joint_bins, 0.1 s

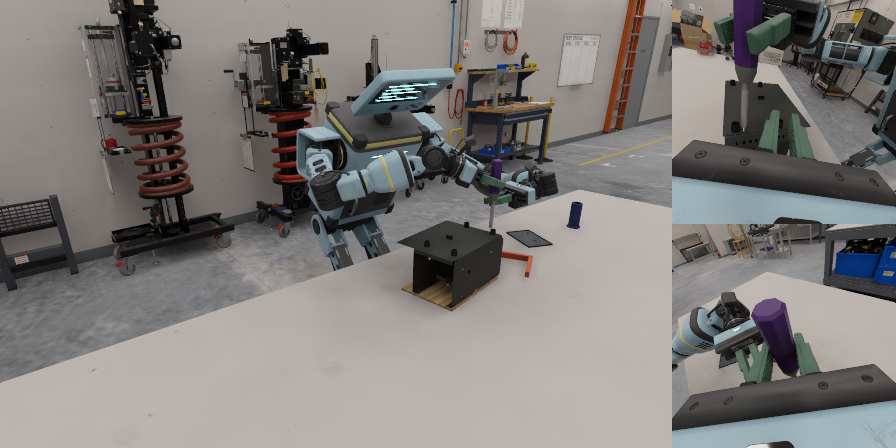R joints 111 30 -68 94 -106 40 9, 650 6 305, 53 76 -38, 82 -57 0, 29. L joints 90 21 -41 63 -54 83 -73, 596 55 226, -24 -96 -14, -97 24 0, 14. Torso joints 361. Base. Camera 1378 -1003 624, -80 50 -35, 54 84 -4

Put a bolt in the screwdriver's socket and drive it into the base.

128 128 128 128 128 128 128 0 128 128 128 128 128 128 128 33 128 128 128 128
